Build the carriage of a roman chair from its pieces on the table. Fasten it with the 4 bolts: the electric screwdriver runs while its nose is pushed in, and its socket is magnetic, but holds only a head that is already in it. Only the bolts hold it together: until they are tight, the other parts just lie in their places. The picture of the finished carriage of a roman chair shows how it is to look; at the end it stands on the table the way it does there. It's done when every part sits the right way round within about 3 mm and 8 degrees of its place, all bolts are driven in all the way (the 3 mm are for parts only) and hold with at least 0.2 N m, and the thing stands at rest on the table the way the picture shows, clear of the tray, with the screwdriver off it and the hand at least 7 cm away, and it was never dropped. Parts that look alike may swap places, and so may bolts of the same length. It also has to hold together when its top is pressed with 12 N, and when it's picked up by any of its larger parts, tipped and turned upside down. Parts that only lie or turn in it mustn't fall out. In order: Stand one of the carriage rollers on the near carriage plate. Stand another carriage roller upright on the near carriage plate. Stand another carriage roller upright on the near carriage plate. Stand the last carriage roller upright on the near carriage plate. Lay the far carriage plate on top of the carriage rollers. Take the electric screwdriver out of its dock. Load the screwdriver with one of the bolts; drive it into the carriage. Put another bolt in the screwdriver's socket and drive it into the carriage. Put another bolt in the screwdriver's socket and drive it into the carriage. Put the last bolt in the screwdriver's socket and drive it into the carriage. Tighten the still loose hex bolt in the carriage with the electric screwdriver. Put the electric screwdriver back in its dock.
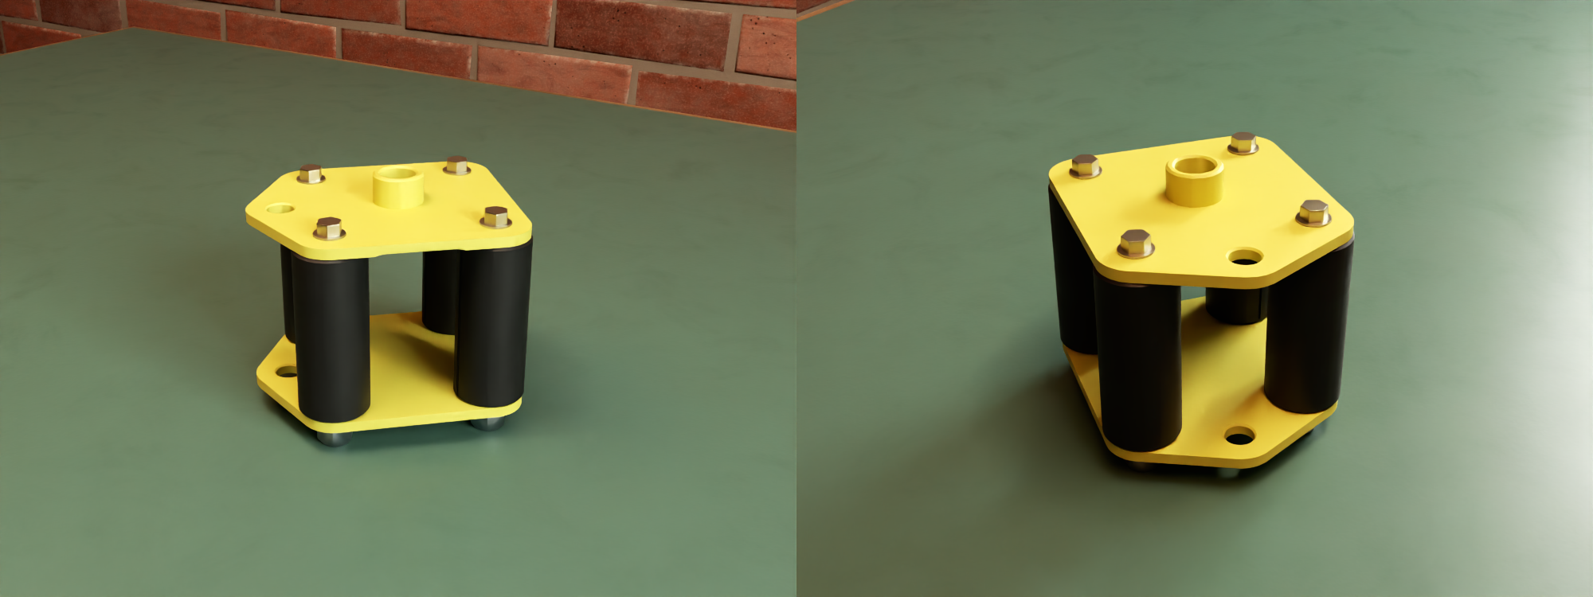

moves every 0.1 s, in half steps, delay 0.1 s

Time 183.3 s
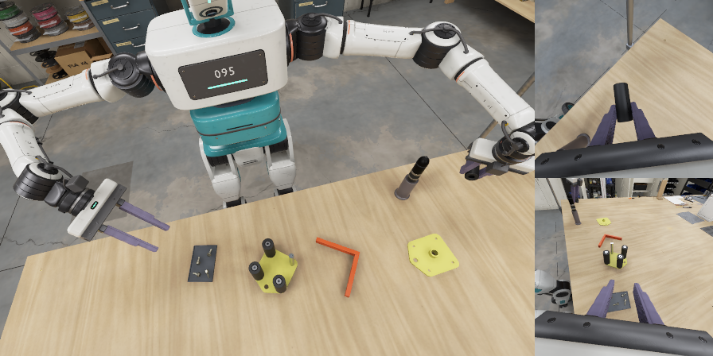C556 R423647305568570479469501405044e329598378 L638675360514594530589502454032e598600407

L468406487497502508500
L466406488497502508500
L456410484496504510500
L448416481494506511500
L437428472493506515500
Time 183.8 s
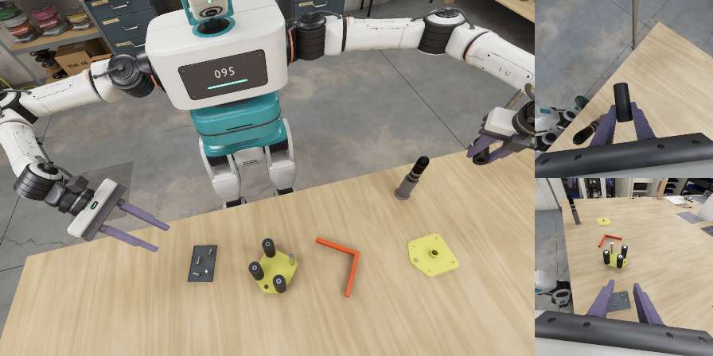C556 R423647305568570479469501405044e329598378 L627650355507597525587507450032e599594409

L424444465490506518500
L413462461488508520500
L407472461487510521500e500490500
Re500502500 L405484461485510522500
L403494460483508522500e500500503
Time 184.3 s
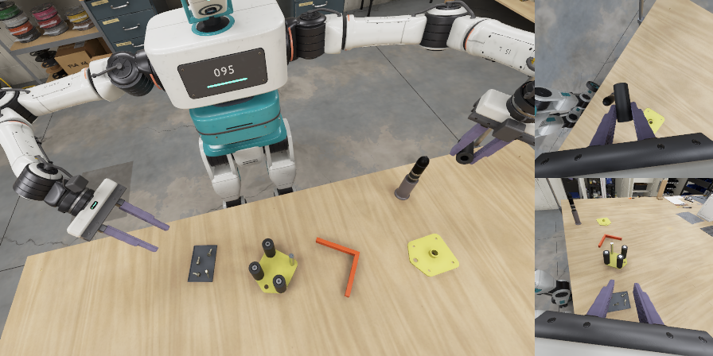C556 R423647305568570478469501405044e329597378 L604639345491599514580515442032e598592408

L402500458483508522500
L402498456483510522500
L400504457483510522500
L399502456480510522500
L402502456481508521500
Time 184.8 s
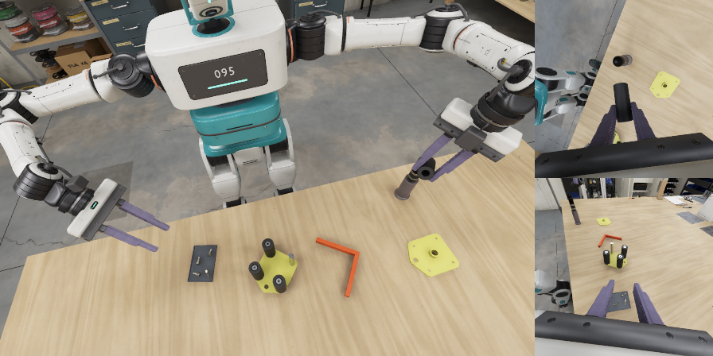C556 R423647305568570479469501405044e329598378 L577639334472596499571520432032e598593407

L403500454481508521500
L403498454481508521500
L402496456478508521500e497502489
L400494457478508521500
L400494460478508518500
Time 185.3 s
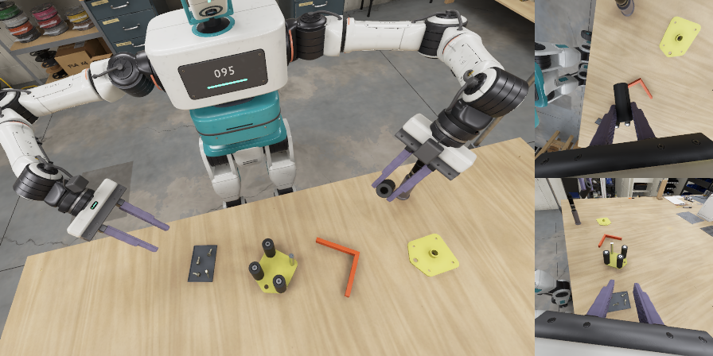C556 R423647305568570479469501405044e329598378 L550638323455588486561519423032e597595404

L402496458478508518500
L402498456477508519500
R500500500 L405502453477508519500e492512474
Re500506500 L406510454478508518500
L409524457478506515500e489522471
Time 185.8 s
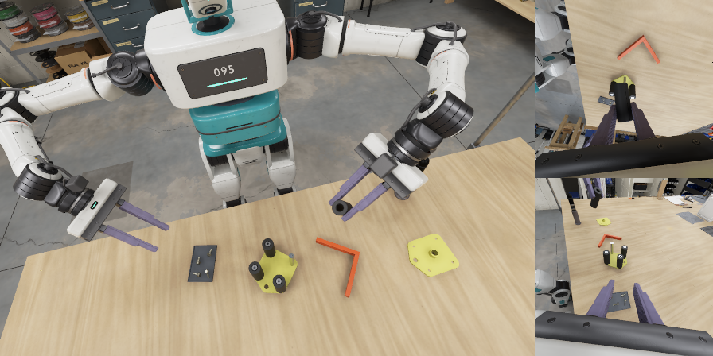C556 R423647305568570479469501405044e329598378 L523638311439575474552513415032e595599396

Re500508500 L415534460478504515500
L422544464478504515500e489530474
Re500506500 L429562466481504512500
L436566468483504511500e482540473
L444572476484502510500
